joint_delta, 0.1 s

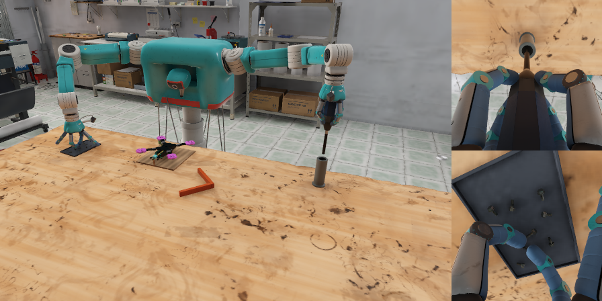R joints 79 62 -98 92 -87 60 -153, 486 -328 16, 0 1 -100, 95 30 0, 6, tips 0 -10 111, 94 0 110, 0 10 111, -97 0 108. L joints 63 94 -54 49 -85 100 -72, 382 729 254, 0 0 -100, 71 -70 0, 28, tips 0 21 122, 21 0 122, 0 -21 122, -20 0 122. Torso joints 395. Base. Camera 1450 790 635, -83 -34 -44, -38 93 0

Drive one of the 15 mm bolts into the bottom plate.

R489489498491493491491501t500500499i502500498m500500500r500500500 L501501500502500501501485t500474483i464501472m498536473r536502474 B500500500
